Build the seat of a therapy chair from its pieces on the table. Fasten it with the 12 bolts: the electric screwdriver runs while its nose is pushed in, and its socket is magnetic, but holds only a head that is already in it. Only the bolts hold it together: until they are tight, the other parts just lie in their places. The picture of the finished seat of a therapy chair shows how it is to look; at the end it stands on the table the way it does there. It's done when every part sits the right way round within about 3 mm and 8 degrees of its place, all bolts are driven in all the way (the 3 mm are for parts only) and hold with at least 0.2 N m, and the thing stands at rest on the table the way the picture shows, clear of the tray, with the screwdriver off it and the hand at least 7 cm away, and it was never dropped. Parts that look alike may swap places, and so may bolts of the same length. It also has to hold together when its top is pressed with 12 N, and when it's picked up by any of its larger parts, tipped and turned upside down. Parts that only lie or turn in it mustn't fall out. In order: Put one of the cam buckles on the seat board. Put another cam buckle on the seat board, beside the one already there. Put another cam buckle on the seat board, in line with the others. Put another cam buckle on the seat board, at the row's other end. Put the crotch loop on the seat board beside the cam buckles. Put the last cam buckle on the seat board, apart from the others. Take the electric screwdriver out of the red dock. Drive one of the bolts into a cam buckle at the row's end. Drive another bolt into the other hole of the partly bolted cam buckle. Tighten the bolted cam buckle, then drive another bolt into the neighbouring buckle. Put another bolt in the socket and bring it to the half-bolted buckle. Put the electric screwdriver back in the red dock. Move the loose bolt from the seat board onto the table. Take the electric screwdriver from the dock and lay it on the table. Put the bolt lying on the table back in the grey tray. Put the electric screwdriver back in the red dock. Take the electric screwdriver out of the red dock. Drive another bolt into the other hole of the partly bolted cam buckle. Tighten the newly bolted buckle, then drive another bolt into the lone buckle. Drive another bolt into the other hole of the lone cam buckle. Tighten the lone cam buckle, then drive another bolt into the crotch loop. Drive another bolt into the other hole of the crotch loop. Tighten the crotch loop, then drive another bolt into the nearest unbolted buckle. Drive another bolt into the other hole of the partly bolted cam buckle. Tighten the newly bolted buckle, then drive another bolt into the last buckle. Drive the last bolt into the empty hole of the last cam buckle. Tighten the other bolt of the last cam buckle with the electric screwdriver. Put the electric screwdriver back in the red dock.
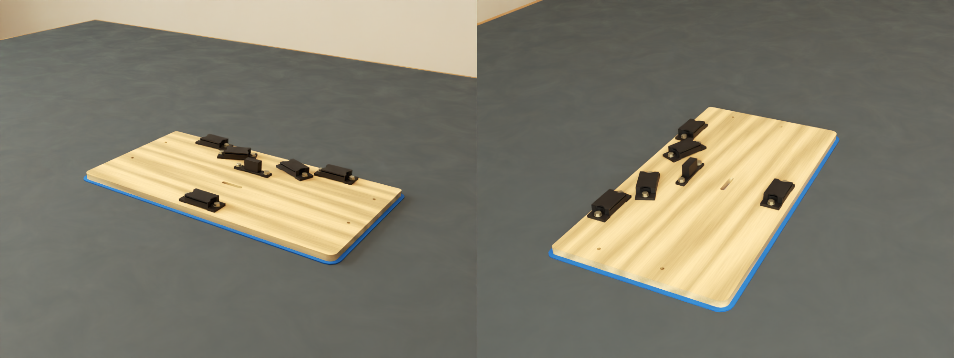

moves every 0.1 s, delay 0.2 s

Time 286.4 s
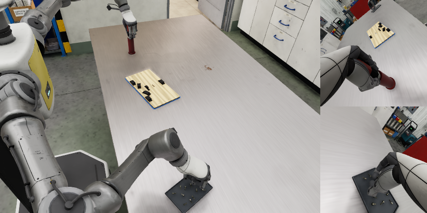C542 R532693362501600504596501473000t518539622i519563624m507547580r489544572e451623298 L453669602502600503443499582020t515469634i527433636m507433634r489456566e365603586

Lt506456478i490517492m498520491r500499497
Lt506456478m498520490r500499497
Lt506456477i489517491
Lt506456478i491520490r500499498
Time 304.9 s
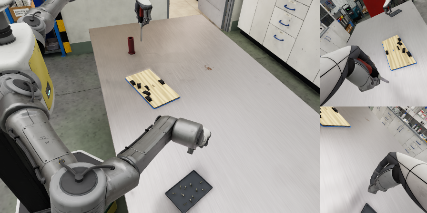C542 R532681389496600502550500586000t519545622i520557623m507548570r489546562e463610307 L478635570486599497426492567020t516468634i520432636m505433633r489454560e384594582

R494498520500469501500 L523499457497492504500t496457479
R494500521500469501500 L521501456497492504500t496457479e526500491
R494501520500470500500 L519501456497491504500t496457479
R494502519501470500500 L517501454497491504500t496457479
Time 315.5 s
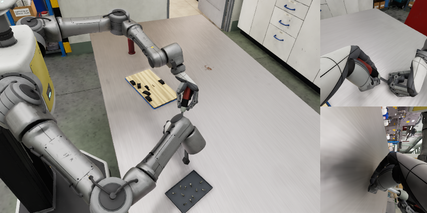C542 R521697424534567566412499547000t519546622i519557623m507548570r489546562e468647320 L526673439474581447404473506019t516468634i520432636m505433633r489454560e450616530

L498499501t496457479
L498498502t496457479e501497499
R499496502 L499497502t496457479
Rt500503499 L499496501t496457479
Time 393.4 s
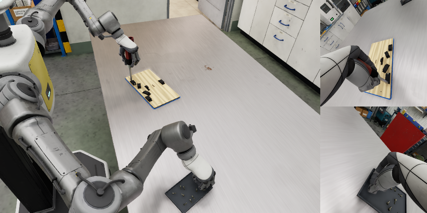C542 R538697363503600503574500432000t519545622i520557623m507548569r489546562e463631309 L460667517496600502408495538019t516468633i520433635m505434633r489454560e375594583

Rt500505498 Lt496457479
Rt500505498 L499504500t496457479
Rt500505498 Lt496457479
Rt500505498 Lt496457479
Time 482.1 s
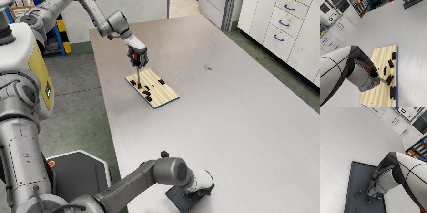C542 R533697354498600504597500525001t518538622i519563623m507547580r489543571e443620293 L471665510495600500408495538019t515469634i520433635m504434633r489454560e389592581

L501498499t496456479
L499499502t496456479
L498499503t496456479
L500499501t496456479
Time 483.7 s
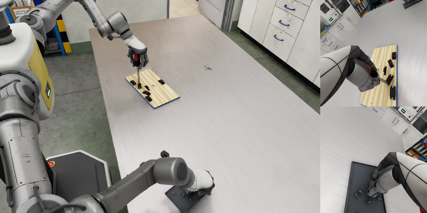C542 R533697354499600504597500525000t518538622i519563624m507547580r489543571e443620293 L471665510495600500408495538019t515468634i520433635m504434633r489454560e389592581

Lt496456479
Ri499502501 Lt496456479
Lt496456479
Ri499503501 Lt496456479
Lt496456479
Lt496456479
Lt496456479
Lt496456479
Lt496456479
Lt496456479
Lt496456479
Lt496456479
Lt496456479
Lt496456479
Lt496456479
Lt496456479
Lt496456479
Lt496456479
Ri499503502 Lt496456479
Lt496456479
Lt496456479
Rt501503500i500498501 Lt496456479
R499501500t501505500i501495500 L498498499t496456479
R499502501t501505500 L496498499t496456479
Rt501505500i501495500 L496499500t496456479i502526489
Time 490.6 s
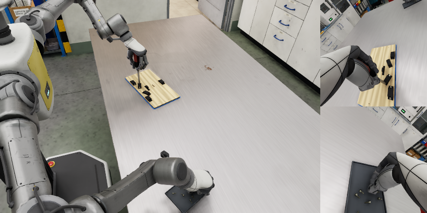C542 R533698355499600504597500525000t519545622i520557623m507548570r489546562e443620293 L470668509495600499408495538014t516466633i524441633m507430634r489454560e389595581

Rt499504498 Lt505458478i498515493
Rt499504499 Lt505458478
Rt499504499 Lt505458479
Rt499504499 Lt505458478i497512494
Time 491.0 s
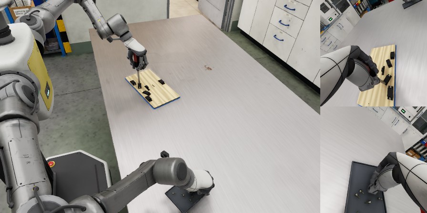C542 R533698355499600504597500525000t519545622i520557623m507548570r489546562e443620293 L470668509495600499408495538013t516466633i525443632m508430634r489454560e389595581

Rt499504498 Lt505458479i497510496
Rt499504498 Lt505459479i496509495
Rt499504498 Lt505459479
Rt499504499 Lt505459479i497509495
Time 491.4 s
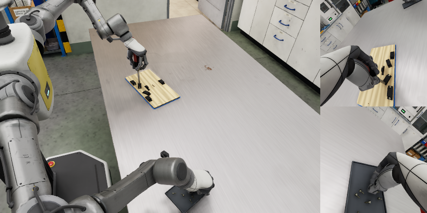C542 R533698354499600504597500525000t519545622i520557623m507548570r489546562e443620293 L470668509494600499408495538011t516465633i525446631m508430634r489454560e389595581

Rt499504499 L501503505t505459479
Rt499504499 L501501505t505460479i499511495
Rt499504498 L501499505t505460479
Rt499504498 L501499505t505460479i498510495
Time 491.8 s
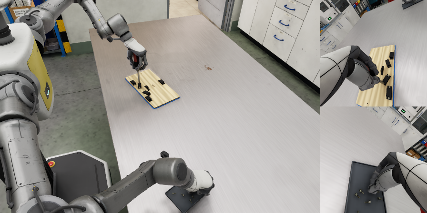C542 R533698354499600504597500525000t519545622i520557623m507548570r489546562e443620293 L470668509493600498408495538010t516464633i524446631m508430635r489454560e389594581

Rt499504498 L501499504t505460479i498506497m497521490
Rt499504499 L502500504t505461479m497522489e501499499
Rt499505499 Lt505462479
Rt499505499 Lt504463480i499506497
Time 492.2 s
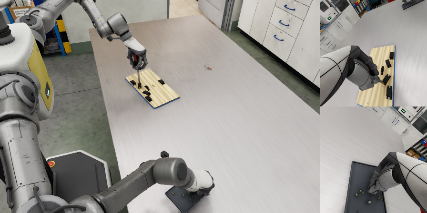C542 R533698354499600504597500525000t519545622i520557623m507548570r489546562e443620293 L469667509493600497408494538007t517463633i523449630m506429635r489453560e389593581

Rt499504498 Lt504465481m501524488
Rt499504498 Lt504465481
Rt499504498 Lt503465481i499506496
Rt498504499 Lt503465481
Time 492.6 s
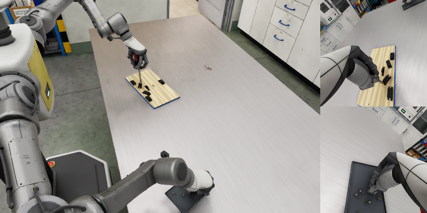C542 R533698354499600504597500525000t519545622i520557623m507548570r489546562e443620293 L470667509494600498408495538005t517461632i523449630m507429635r488453560e389593581

Rt498505499 Lt503465482
Rt498505498 Lt503465482
Rt498504498 Lt503465482i498505498
Rt498504498 Lt503466482
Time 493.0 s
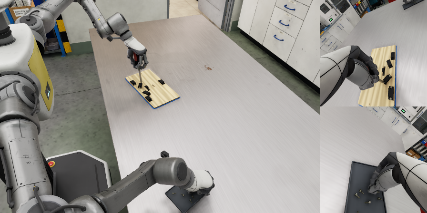C542 R533698354499600504597500525000t519545622i520557623m507548570r489546562e443620293 L470667510495600499408496538005t517461632i524450629m509429635r488453560e389593581

Rt498504498 Lt504465481i498505497
Rt498505499 Lt504465481i499506496
Rt498505499 Lt503466482
Rt498505498 Lt504462480i498510495m496528487
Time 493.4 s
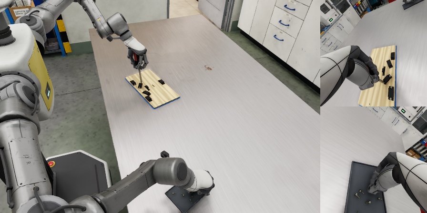C542 R533698354499600504597500525000t519545622i520557623m507548570r489546562e443620293 L470667509495600499408496538005t517460632i523449630m510429635r488453560e389593581

Rt498504498 Lt504462480i498509496
Rt498504498 Lt504463481
Rt498504498 Lt504463481i498510496m500529486
Rt498505499 Lt504464481
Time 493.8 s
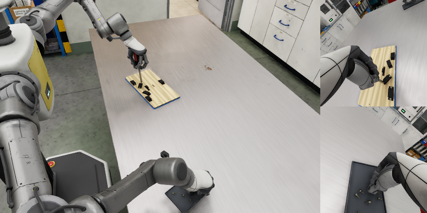C542 R533698354499600504597500525000t519545622i520557623m507548570r489546562e443620293 L470667509495600498408496539004t517459632i524450630m505428635r489454560e389593581

Rt498505499 Lt503463481m501530486
Rt498505498 Lt503463480i496506496
Rt498504498 Lt503463481i496506497
Rt498504498 Lt503463480i496507496
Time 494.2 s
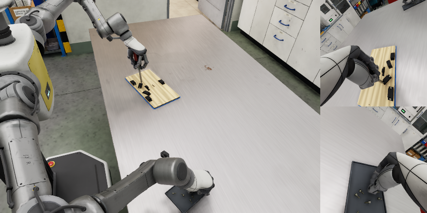C542 R533697354499600504597500525000t519545622i520557623m507548570r489546562e443620293 L470667509495600498408496539003t517459633i526452630m505428636r489454560e388593581

Rt498504498 Lt503462480i497510495m501531485
Rt498505498 Lt503463480
Rt498505499 Lt502463480i498511494
Rt498505499 Lt502462479i499512493
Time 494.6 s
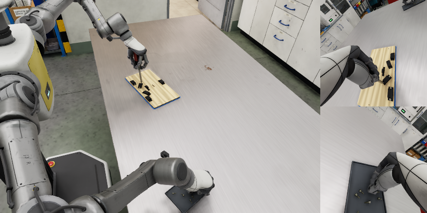C542 R533698354499600504597500525000t519545622i520557623m507548570r489546562e443620293 L470667509495600498408496539004t517459633i522450631m505428636r489454560e388593581

Rt498505498 Lt502462479
Rt498504498 Lt502462480
Rt498504498 Lt502462480i498511494m499531484
Rt498504498 Lt502462479
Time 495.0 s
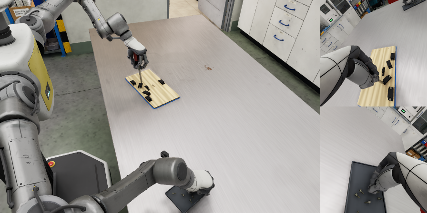C542 R533698354499600504597500525000t519545622i520557623m507548570r489546562e443620293 L470667509495600498408497539004t517460633i523450631m506428636r489454560e388593581

Rt498505498 Lt502462479
Rt498505498 Lt502462480m497530485
Rt498505498 Lt502462480i497509495m496530485
Rt498505499 Lt502462480
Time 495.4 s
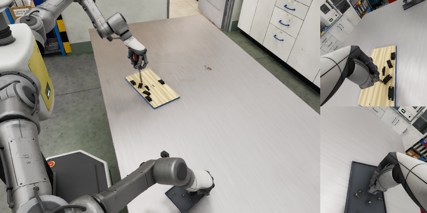C542 R533698354499600504597500525000t519545622i520557623m507548570r489546562e443620293 L470667510495600498408496538004t517460633i524452631m509429636r489453561e388593581

Rt498505499 Lt502462480
Rt498505498 Lt501462480
Rt498504498 Lt501462480
Rt498504498 Lt501462480
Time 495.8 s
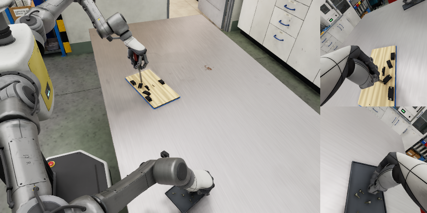C542 R533698354499600504597500525000t519545622i520557623m507548570r489546562e443620293 L470667509495600498408496539003t517460633i525452631m507428636r489453560e388593581

Rt498504498 Lt501462480
Rt498505498 Lt501462480m498531484
Rt498505498 Lt501462480
Rt498505499 Lt501462480
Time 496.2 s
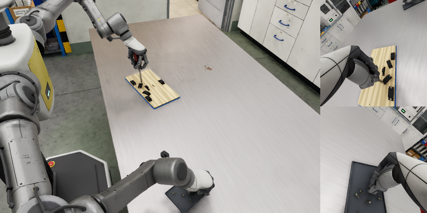C542 R533698354499600504597500525000t519545622i520557623m507548570r489546562e443620293 L470667509495600498408496538003t517460633i525452631m507428636r489453560e388593581

Rt498505499 Lt501462480
Rt498505498 Lt501462480
Rt498504498 Lt501463480
Rt498504498 Lt501463480
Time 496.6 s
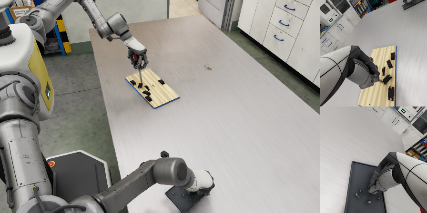C542 R533698354499600504597500525000t519545622i520557623m507548570r489546562e443620293 L470667509495600498408496538003t517460633i525452631m507429636r489453560e388593581

Rt498504498 Lt501463480
Rt498505498 Lt500463480
Rt498505499 Lt500463480
Rt498505499 Lt500463480
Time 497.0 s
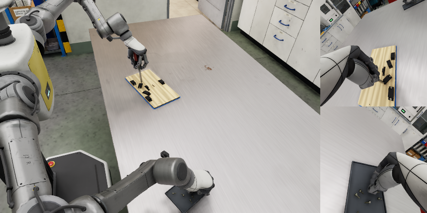C542 R533698354499600504597500525000t519545622i520557623m507548570r489546562e443620293 L470667509495600498408496538003t517460633i525452631m507429636r489453560e388593581

Rt498505498 L498502503t500463480
Rt498504498 L490500500t500463480
Rt498504498 L482497496t500462481
Rt498505498 L484499496t500463481
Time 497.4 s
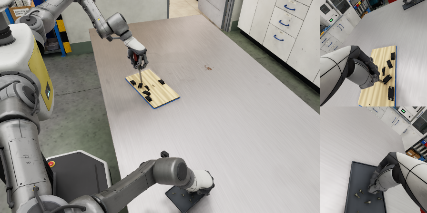C542 R533698354499600504597500525000t519545622i520557623m507548570r489546562e443620293 L470666509496600498408496538003t517460633i525452631m507428636r489453560e387593581

Rt498505498 Lt500462480m498531484
R499501500t498505499 L501500499t500461480
Rt498505498 L504499498t500461480
Rt498505498 L501498500t500461480m498531483
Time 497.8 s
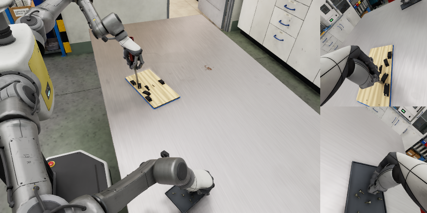C542 R533698355499600504597500525000t519545622i520557623m507548570r489546562e443620293 L465666508495600500408496538003t517460633i524452630m507430636r489454560e386593581

Rt498505498 L496499502t500461480i496509495
Rt498505498 L498499502t500461480
Rt498505498 L502499500t500461480
Rt498505499 L501499500t500461479i496507496
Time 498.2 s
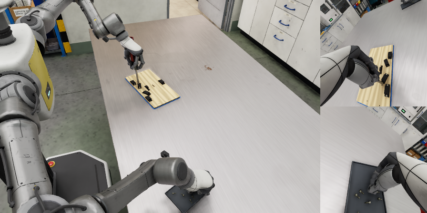C542 R533698355499600504597500525000t519545622i520557623m507548570r489546562e443620293 L465667508495600500408496538003t517460633i526453630m508430636r489454560e386593581

Rt498505498 L497499501t500461479
Rt498505498 L497498499t500461479
Rt498504498 L501498496t500461479
Rt498504498 L500498497t500461479
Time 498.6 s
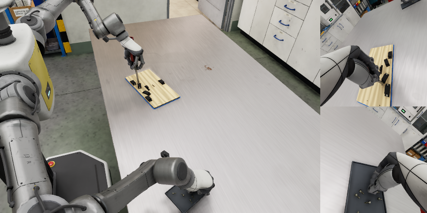C542 R533698355499600504597500525000t519545622i520557623m507548570r489546562e443620293 L466667508495600500408496538003t517460633i526453630m508430636r489453560e386593581

Rt498505499 L497498500t500461479
Rt498505498 L498499500t500461479
Rt498505498 L502499498t500461479
Rt498504498 L501499500t500461479
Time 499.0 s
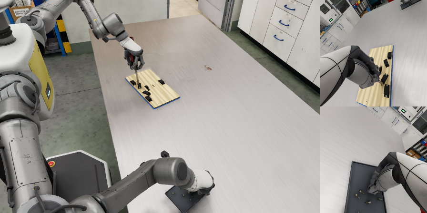C542 R533698355499600504597500525000t519545622i520557623m507548570r489546562e443620293 L466666508495600500408496538003t517460633i526453630m508430636r489453560e387594581

Rt498504499 L497499503t500461480
Rt498505498 L498499502t500461480
Rt498505498 L502499499t500461480
Rt498505498 L502499499t500461480i495508496
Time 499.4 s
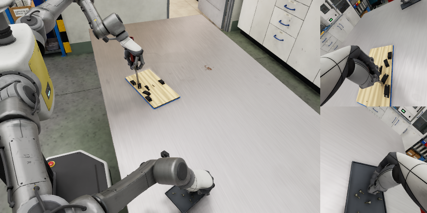C542 R533698355499600504597500525000t519545622i520557623m507548570r489546562e443620293 L466667508495600500408496538003t517460633i526453630m508430636r489453560e387594581

Rt498505499 L499499500t500461480
Rt498505498 L497500500t500461480
Rt498505498 L498501500t500461480
Rt498504498 L499502500t500461480
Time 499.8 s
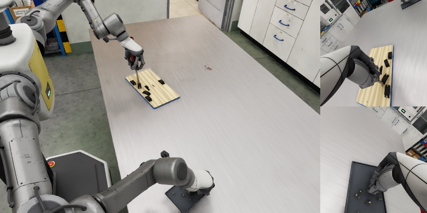C542 R533698355499600504597500525000t519545622i520557623m507548570r489546562e443620293 L466667508495600500408496538002t517460633i526453631m508430636r489453560e387594581

Rt498504499 L499502500t500461480m496531483
Rt498505499 L499502500t500461480
Rt498505498 L499501500t500461480
Rt498505498 L499500500t500461480
